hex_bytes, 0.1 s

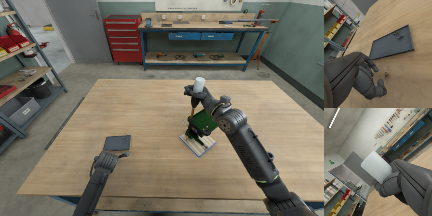R 100 305 427, -94 -2 34, 34 -4 94, 0, tips 15 42 98, 17 45 104, 4 36 100, -11 40 102, -24 57 92. L -259 654 289, 0 100 0, 63 0 -78, 11, tips 14 -23 91, 14 -56 92, 6 -36 62, -8 -34 55, -18 -33 50. Base. Camera 670, 0 69 72, 100 0 0

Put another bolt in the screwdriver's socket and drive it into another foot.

800800800800800800FFF80080080080080080080080080080080080080080080080980083980F7ED7F5DCE800800800800800800800800800800800800800800800800800800
